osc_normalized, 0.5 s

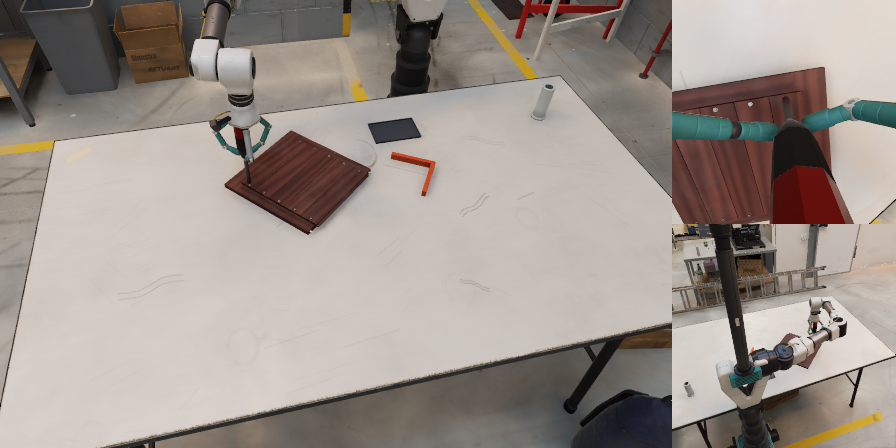R 471 -647 867, -4 -3 -100, -100 -2 4, 18, tips 0 -10 165, 21 12 167, -10 7 165. Base. Camera 1505 -677 1783, -63 17 -76, 24 97 1

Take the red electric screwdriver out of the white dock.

[-0.001, 0.000, -0.014, 0.000, 0.000, 0.000, 0.96, 0.000, 0.000, 0.000, 0.000, 0.000, 0.000, 0.000, 0.000, 0.000, 0.000, 0.000, 0.000]
